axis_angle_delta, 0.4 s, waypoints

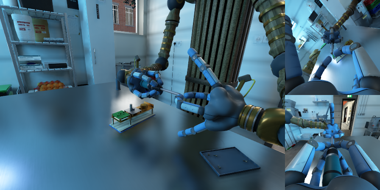R 580 130 204, 0 100 -1, 71 -1 -71, 24, tips 0 -21 178, 21 0 178, -1 23 178, -23 -1 178. L 579 256 201, 0 -100 0, -100 0 -1, 15, tips 0 17 162, 145 0 159, 0 -17 163, -144 0 159. Base. Camera 945 519 345, -57 -76 -32, -80 60 1

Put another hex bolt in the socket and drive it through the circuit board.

right position: 0.5 -1.8 0.3; rotation: -0.80 -0.55 0.25 7.2; gripper: 0.9; thumb: 0.2 2.8 -1.9; index: -3.9 0.0 -2.9; middle: 0.0 -3.9 -2.9; ring: 3.9 0.0 -2.9
left position: -0.2 2.4 -0.5; rotation: 0.48 -0.87 -0.15 8.6; gripper: 0.1; thumb: 0.0 -0.7 0.1; index: 0.1 0.0 -0.1; middle: 0.0 0.7 0.0; ring: -0.1 0.0 -0.1
